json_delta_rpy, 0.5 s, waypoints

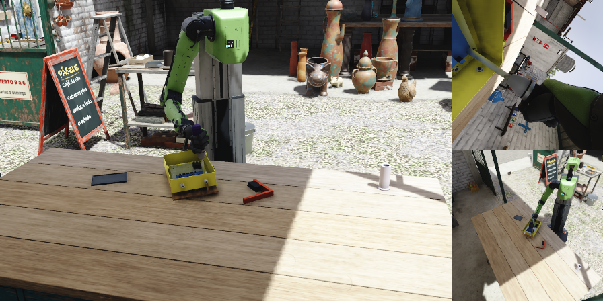R 582 -336 959, 82 -57 -6, 58 81 9, 0, tips 37 65 102, 20 34 73, 5 33 72, -9 30 66. Base. Camera 2179 -751 1590, -88 30 -37, 34 94 -3

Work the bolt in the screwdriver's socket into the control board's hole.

{"arm": {"position": {"x": -1.2, "y": 2.6, "z": -14.3}, "rotation": {"roll": -2.2, "pitch": 1.3, "yaw": -0.7}, "thumb": {"thumb_x": -2.8, "thumb_y": 8.7, "thumb_z": -5.6}, "index": {"index_x": 3.1, "index_y": 11.0, "index_z": -18.0}, "middle": {"middle_x": 0.6, "middle_y": 11.0, "middle_z": -16.5}, "ring": {"ring_x": -0.8, "ring_y": 11.3, "ring_z": -17.4}}, "base": {"forward": -0.3, "left": 0.0, "turn_left": -0.1}}
